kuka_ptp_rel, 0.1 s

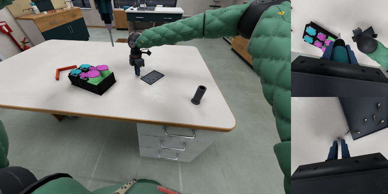R joints 107 11 -112 90 -73 72 122, 771 142 21, 0 0 -100, -75 -66 0, 11. L joints 116 47 -92 93 108 -105 49, 784 284 335, 0 -1 -100, 1 -100 1, 36. Torso joints 444. Base. Camera 144 13 444, 69 8 -72, 12 -99 0

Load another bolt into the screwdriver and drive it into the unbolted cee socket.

L: GRIP(30.0)
